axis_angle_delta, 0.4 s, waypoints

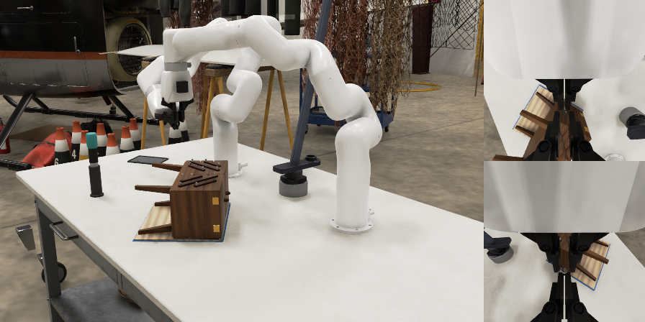R 310 -271 252, 7 88 -47, 100 -9 0, 2. L 314 -231 284, 0 0 -100, -100 9 0, 12. Camera 1191 1366 635, -56 -78 -27, -81 58 -2

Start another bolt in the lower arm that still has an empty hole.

right position: 0.0 0.0 0.0; gripper: 0.0
left position: 0.0 0.0 -0.3; rotation: 0.83 -0.35 -0.44 0.2
